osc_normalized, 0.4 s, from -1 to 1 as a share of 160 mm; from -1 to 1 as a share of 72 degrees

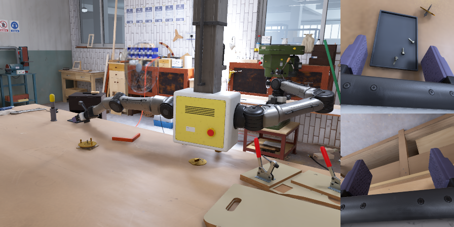R 468 -260 171, -8 3 -100, -34 -94 0, 93. L 148 1064 25, 11 91 -40, 99 -13 -1, 88. Base. Camera -1394 -564 557, 85 48 -22, 49 -87 1

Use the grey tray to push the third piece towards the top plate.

[0.000, 0.000, 0.000, 0.000, 0.000, 0.000, -0.97, -0.001, -0.015, 0.011, 0.000, 0.000, 0.000, -0.87, 0.000, 0.000, 0.000]
